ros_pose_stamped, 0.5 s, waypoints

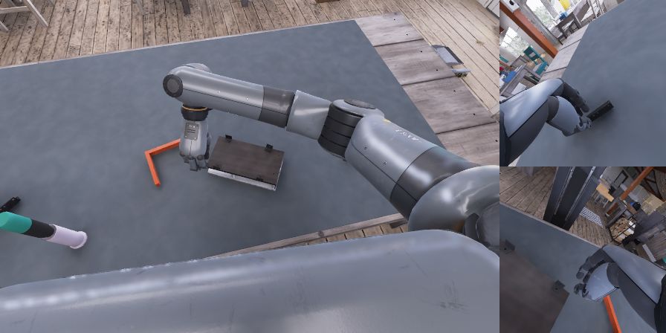R 447 81 108, 3 -1 -100, -95 32 -3, 10, tips 17 34 124, 25 60 124, 6 60 124, -13 40 66. L 393 707 45, 0 0 -100, -68 -74 0, 10, tips 17 -34 124, 25 -60 124, 6 -60 125, -13 -40 67. Base. Camera 113 -8 690, 45 -6 -89, -12 -99 0
right_pose: {position: {x: 0.4467, y: 0.0811, z: 0.1078}, orientation: {x: -0.582, y: 0.813, z: -0.012, w: 0.009}}
right_gripper: {position: 0.0096}
right_thumb: {thumb_x: 0.0169, thumb_y: 0.0336, thumb_z: 0.1237}
right_index: {index_x: 0.0247, index_y: 0.0598, index_z: 0.1245}
right_middle: {middle_x: 0.0056, middle_y: 0.0596, middle_z: 0.1241}
right_ring: {ring_x: -0.0131, ring_y: 0.0404, ring_z: 0.0664}
left_pose: {position: {x: 0.3928, y: 0.7068, z: 0.0452}, orientation: {x: 0.931, y: -0.364, z: 0.000, w: 0.000}}
left_gripper: {position: 0.0100}
left_thumb: {thumb_x: 0.0167, thumb_y: -0.0336, thumb_z: 0.1238}
left_index: {index_x: 0.0247, index_y: -0.0603, index_z: 0.1245}
left_middle: {middle_x: 0.0056, middle_y: -0.0600, middle_z: 0.1247}
left_ring: {ring_x: -0.0131, ring_y: -0.0403, ring_z: 0.0667}
base: {forward: 0.0000, left: 0.0000, turn_left: 0.000}

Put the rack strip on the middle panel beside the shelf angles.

right_pose: {position: {x: 0.4466, y: 0.0809, z: 0.1080}, orientation: {x: -0.582, y: 0.813, z: -0.012, w: 0.009}}
right_thumb: {thumb_x: 0.0171, thumb_y: 0.0340, thumb_z: 0.1233}
right_index: {index_x: 0.0245, index_y: 0.0593, index_z: 0.1245}
right_middle: {middle_x: 0.0056, middle_y: 0.0595, middle_z: 0.1241}
right_ring: {ring_x: -0.0133, ring_y: 0.0404, ring_z: 0.0665}
left_pose: {position: {x: 0.3932, y: 0.7067, z: 0.0331}, orientation: {x: 0.931, y: -0.364, z: 0.000, w: 0.000}}
left_gripper: {position: 0.0104}
left_thumb: {thumb_x: 0.0167, thumb_y: -0.0334, thumb_z: 0.1238}
left_index: {index_x: 0.0244, index_y: -0.0606, index_z: 0.1249}
left_middle: {middle_x: 0.0056, middle_y: -0.0602, middle_z: 0.1250}
left_ring: {ring_x: -0.0132, ring_y: -0.0404, ring_z: 0.0671}
